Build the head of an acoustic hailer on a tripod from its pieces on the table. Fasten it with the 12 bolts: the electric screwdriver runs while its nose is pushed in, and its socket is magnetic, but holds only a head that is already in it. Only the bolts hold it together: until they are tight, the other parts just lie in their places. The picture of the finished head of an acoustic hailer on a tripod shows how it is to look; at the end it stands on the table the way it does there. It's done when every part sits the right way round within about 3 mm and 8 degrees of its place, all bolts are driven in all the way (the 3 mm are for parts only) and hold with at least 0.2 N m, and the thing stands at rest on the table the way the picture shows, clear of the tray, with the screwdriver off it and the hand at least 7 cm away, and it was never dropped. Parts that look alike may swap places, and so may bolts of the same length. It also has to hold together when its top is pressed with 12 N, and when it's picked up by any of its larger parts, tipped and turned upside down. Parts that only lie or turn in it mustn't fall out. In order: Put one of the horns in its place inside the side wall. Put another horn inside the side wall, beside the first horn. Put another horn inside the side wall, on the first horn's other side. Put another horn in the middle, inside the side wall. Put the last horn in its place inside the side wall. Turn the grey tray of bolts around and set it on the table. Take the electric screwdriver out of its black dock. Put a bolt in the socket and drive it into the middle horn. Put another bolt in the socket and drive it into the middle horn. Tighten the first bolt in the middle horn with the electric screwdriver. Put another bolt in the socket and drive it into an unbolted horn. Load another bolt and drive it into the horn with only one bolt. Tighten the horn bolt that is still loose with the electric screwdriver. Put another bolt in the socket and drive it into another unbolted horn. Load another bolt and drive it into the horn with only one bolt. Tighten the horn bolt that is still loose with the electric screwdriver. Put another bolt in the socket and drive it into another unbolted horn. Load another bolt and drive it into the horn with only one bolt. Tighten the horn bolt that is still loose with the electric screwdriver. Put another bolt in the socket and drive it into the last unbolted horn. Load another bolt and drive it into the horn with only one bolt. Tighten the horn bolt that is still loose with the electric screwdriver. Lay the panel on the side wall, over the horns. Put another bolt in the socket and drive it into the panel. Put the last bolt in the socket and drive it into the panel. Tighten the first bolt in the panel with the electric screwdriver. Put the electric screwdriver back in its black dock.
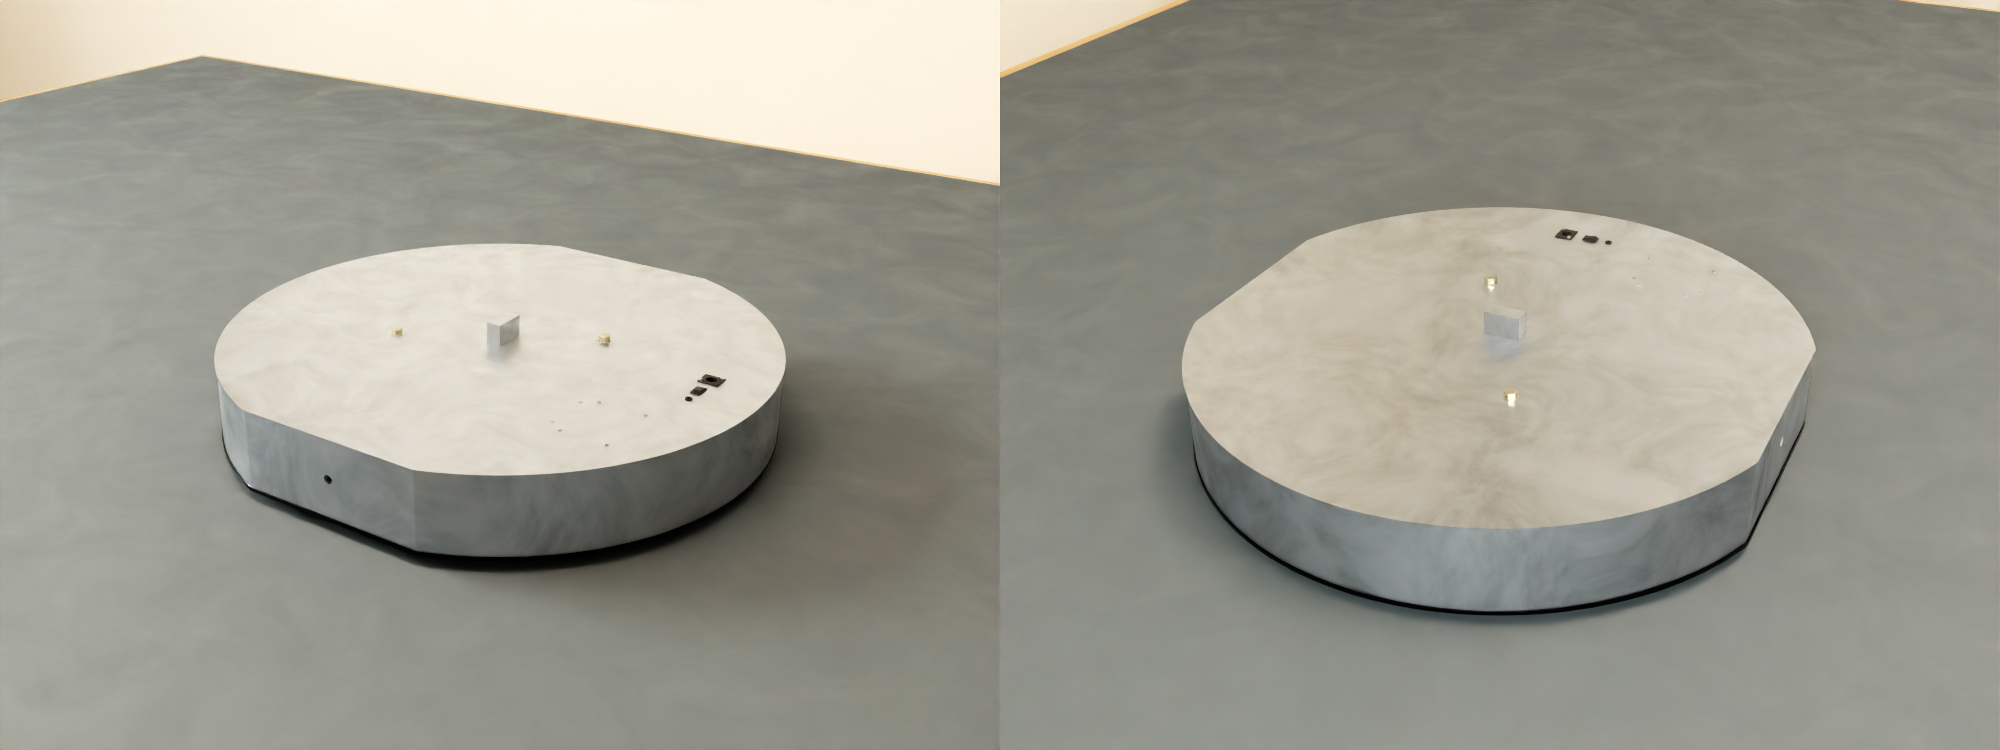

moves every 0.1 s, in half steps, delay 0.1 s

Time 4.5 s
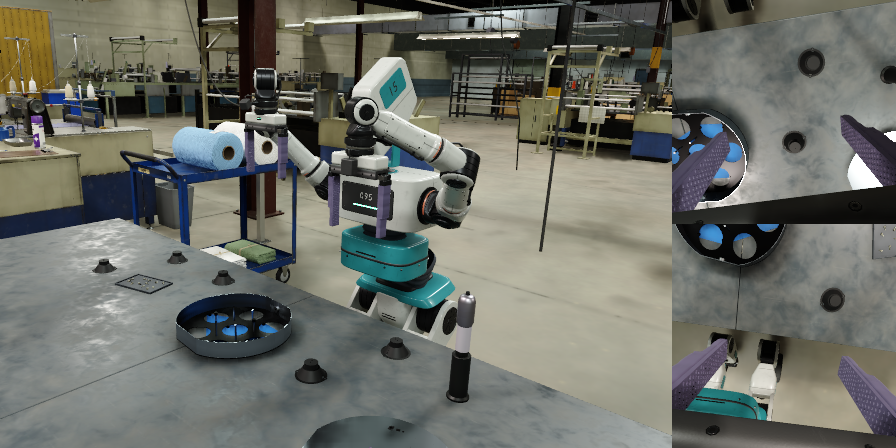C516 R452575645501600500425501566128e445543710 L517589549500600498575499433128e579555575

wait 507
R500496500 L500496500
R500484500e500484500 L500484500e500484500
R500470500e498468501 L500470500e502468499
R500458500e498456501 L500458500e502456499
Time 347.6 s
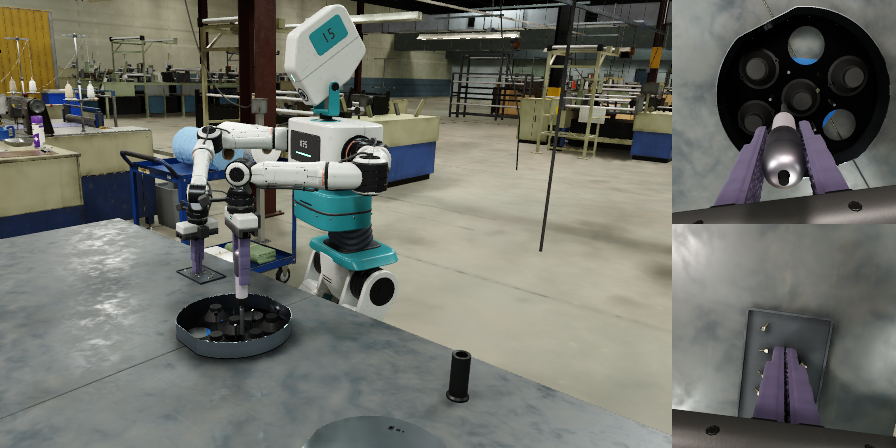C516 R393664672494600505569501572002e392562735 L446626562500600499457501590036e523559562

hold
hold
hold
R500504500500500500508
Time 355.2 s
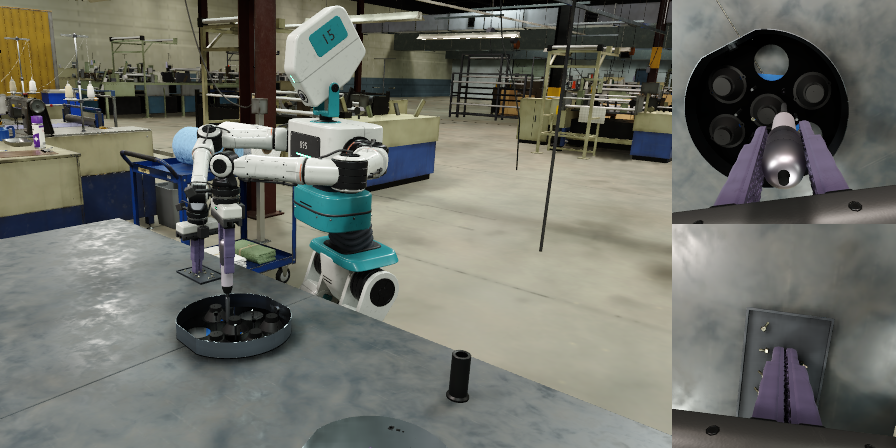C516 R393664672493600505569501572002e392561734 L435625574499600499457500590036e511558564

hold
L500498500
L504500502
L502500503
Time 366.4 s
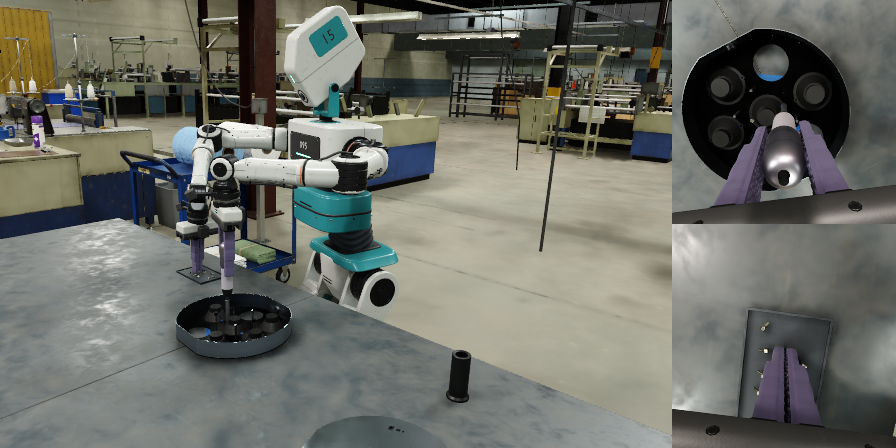C516 R393662672493600505569501572002e391560735 L435626575499600499458501591036e511559564

R520468479493500492500 L501448509
R532464464487498487500 L497438523
R546466447482498481500 L494442541
R556468434476498475500 L494450557
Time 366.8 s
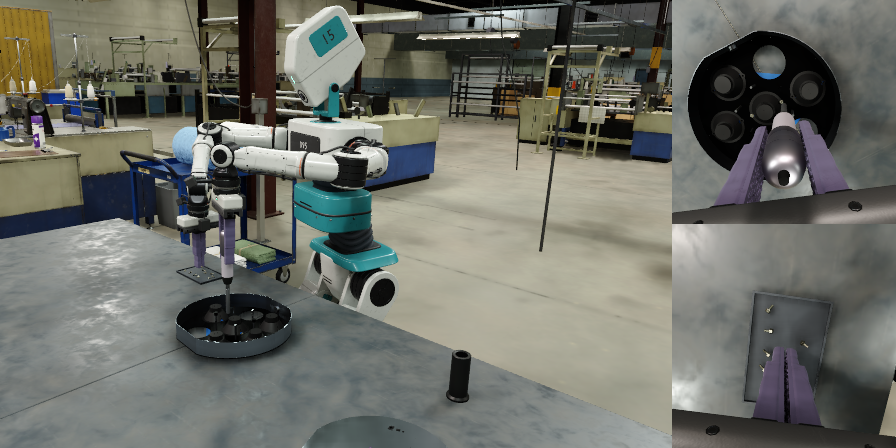C516 R400655664503600496569501573002e391559736 L435614580499600499458500591036e510554565

R564472427471498471500 L494458571
R565476426467498464500 L492464584e469476511
R568484427461498458500 L491470591
R569490429455498452500 L492472593
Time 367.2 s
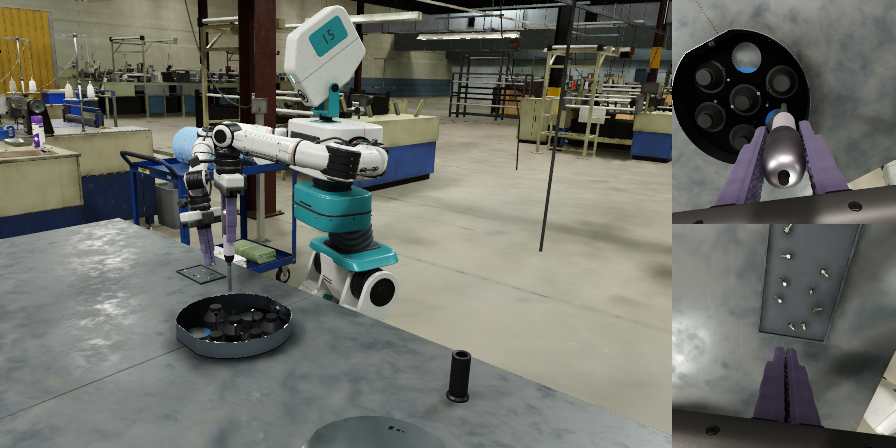C516 R412649650525594476568501574002e391567738 L433607595499600499458501591036e503550567

R568494430449498446500 L494474592
R565494429446500444500 L497472593
R559494435449502446500 L497474585
R551494444455502452500 L496476575
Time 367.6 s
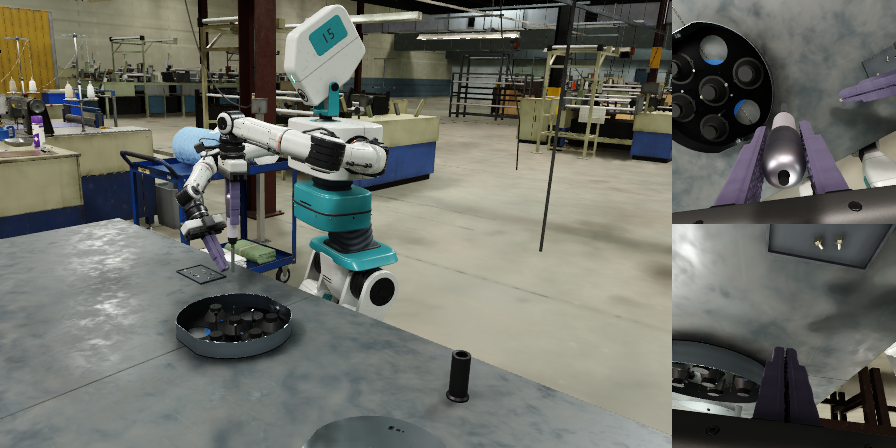C516 R427647634557563447567501574002e397590742 L433601615499600499458500591036e493546572

R538496459464502463500 L496480556e471480522
R525496471476502475500 L499484538
R514496485487500487500 L500490519
R506500494495500496500 L500496507
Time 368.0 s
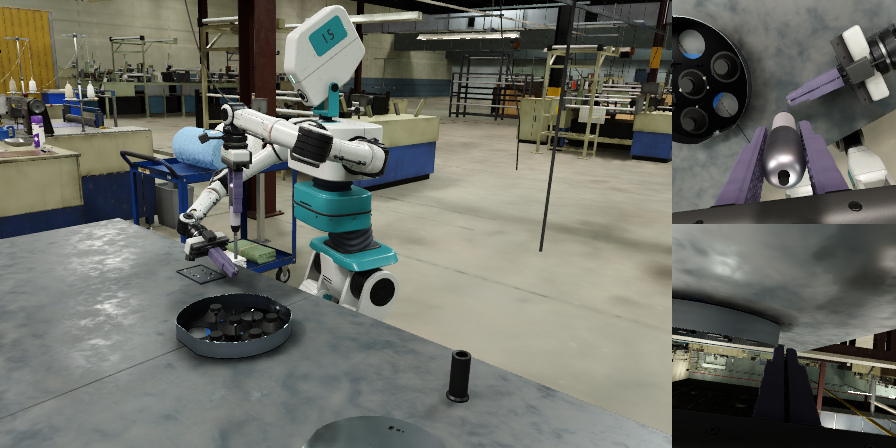C516 R434646626569533435568502573002e404604739 L432597626499600499458500591036e489543576

hold
R500500500500500500500 L500498500
hold
hold
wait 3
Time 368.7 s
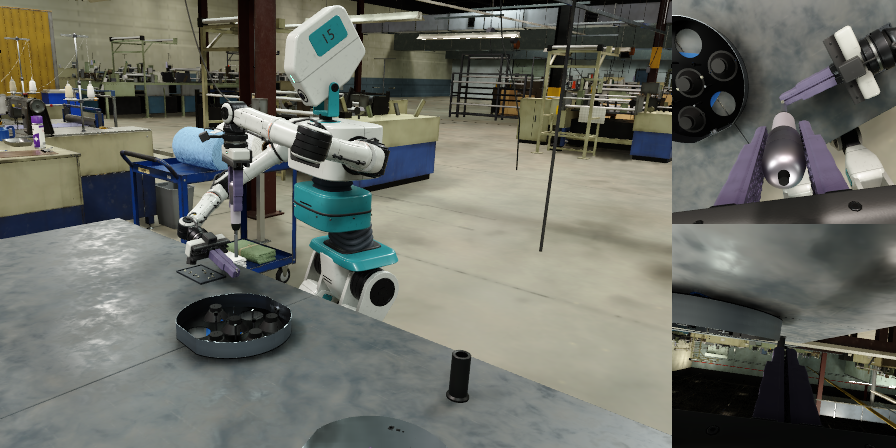C516 R434646626569532435568502573002e404604739 L432597626499600500458500591036e488543576

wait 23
L500502500
L502508499
L502518499
L501526497
L501530497
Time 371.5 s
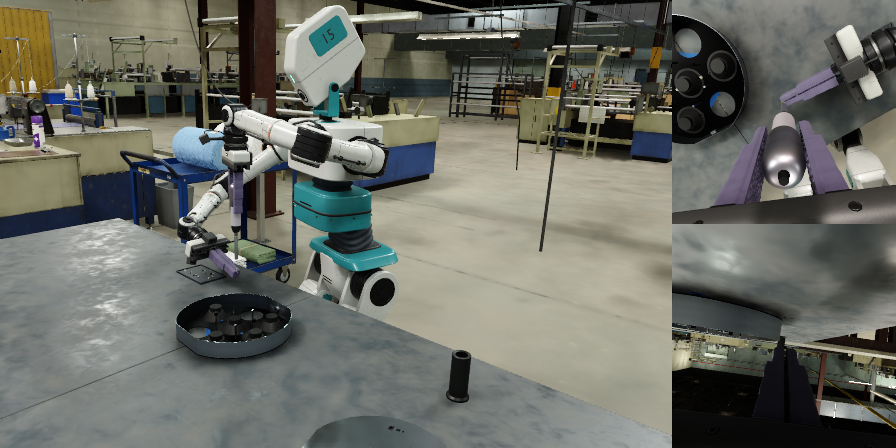C516 R434646626569532435568502573002e404604739 L432600626499600500458500591036e489545575

L502526499
L503518501
L500510500
L499506498500502500500
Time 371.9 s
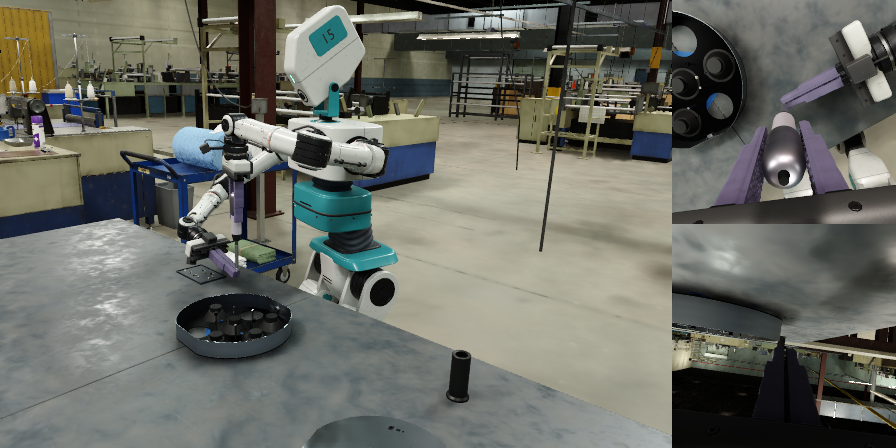C516 R434646626569532435568502573002e404604739 L433606626499600500458500591036e489547575

L498502497500508500500
L499498498500512500500
L503498501500514500500
L505498504500514500500
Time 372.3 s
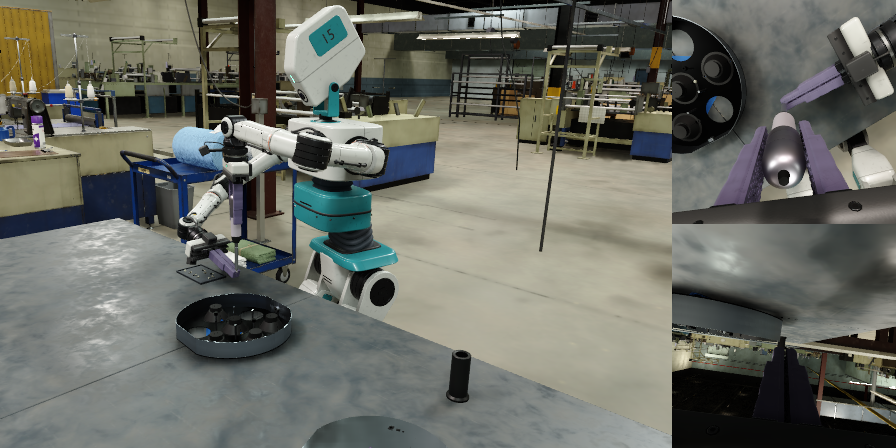C516 R434646625569532435568502573002e404604739 L432606626499600500464500593036e489548574

L500500504500514500500
L497500502500514500500
L498498497500514500500
R500498500 L502498496500514500500
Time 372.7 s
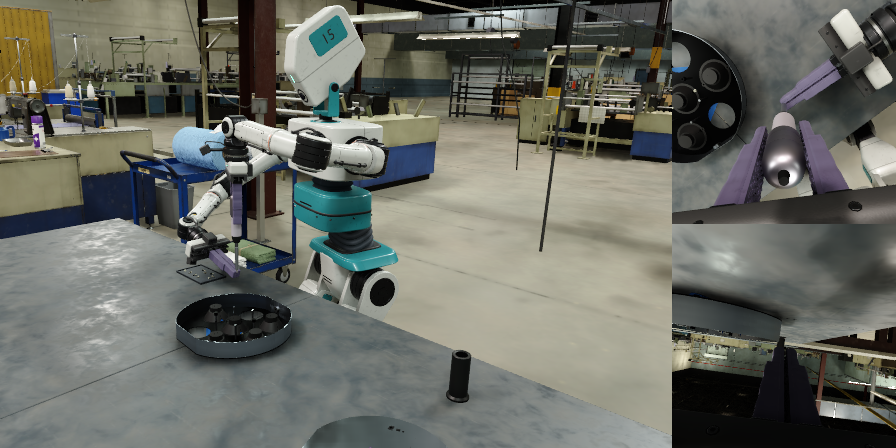C516 R434646626569532435568502573002e404604739 L432607626499600500475500597036e489548575

L503500501500512500500
L502500503500512500500
L497500502500514500500
L497500499500514500500
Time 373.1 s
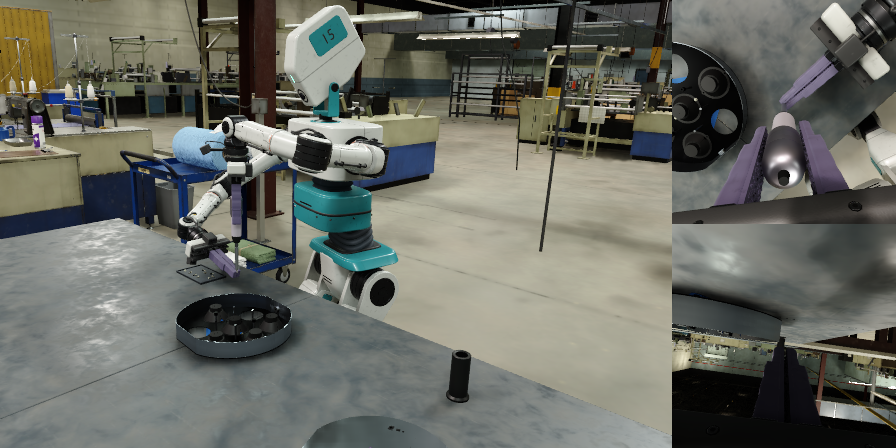C516 R434646626569532435568502573002e404604739 L433607626499600500484500599036e489548574

L501500497500514500500
L505500497500524500500
L503500501500546500500
L499500503499566498500
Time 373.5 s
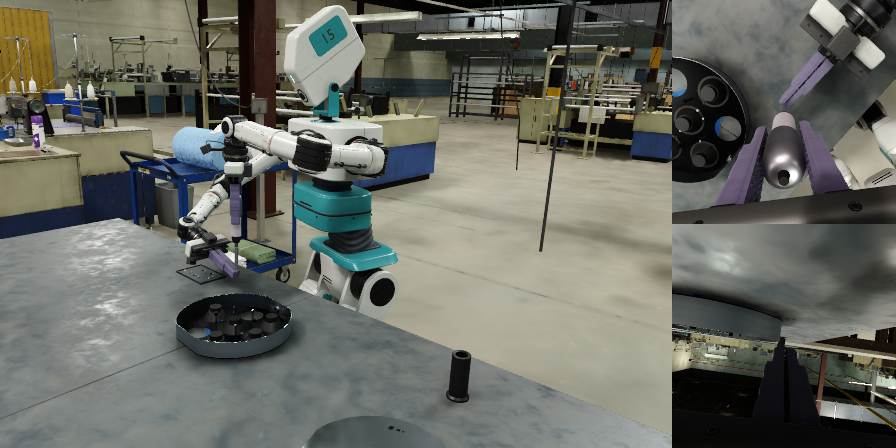C516 R434646626569532435568502573002e404604739 L433607626499600500501500600036e489549574

L499500503499574498500
R498498501499500498500 L500500500500576500500e500502500
L500500500500578500500
L500500500500578500500
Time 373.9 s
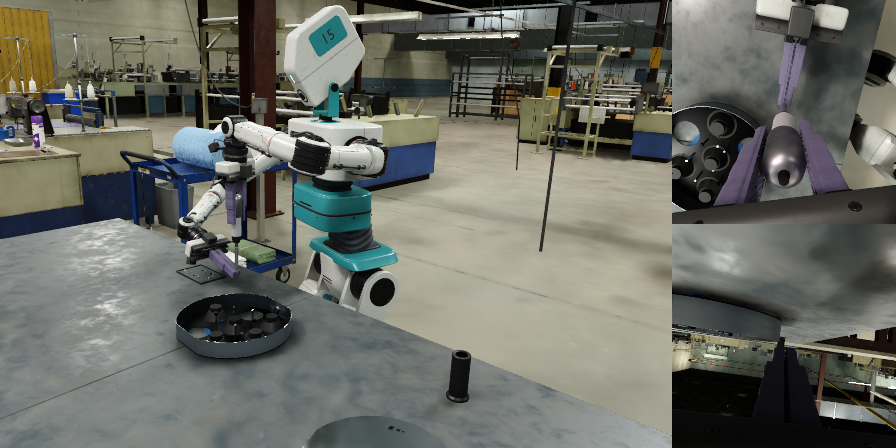C516 R434646626569531435568502573002e404604739 L433607626499600500554501584036e488550574

L501498502500578500500
L501498502500576500500
L500498500500574500500
L500498500500556500500
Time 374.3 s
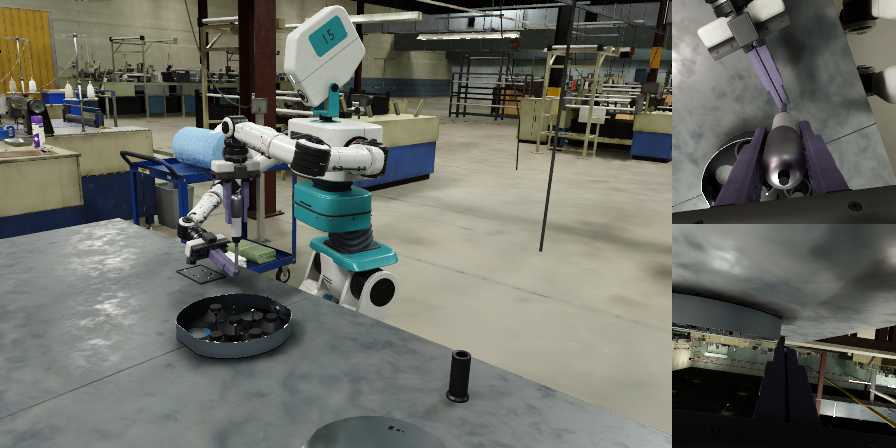C516 R434646626569531435568502573002e404604739 L434607626499600499592501540036e488552574

L500500500500514500500
L498500501500484500500
L498498501500484500500
L500498500
